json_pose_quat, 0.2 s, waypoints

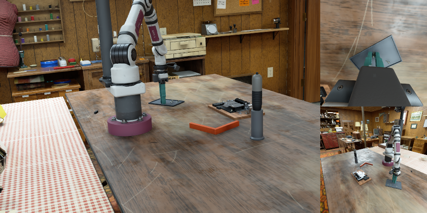R 242 308 15, 0 0 -100, 0 100 0, 10. Camera -315 -1402 450, 29 92 -25, 95 -32 -7
{"arm": {"position": [0.242, 0.308, 0.015], "rotation": [0.001, 0.000, 1.000, 0.002], "gripper": 0.010}}

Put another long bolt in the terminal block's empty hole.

{"arm": {"position": [0.242, 0.308, 0.020], "rotation": [-0.002, 0.000, 1.000, 0.000]}}
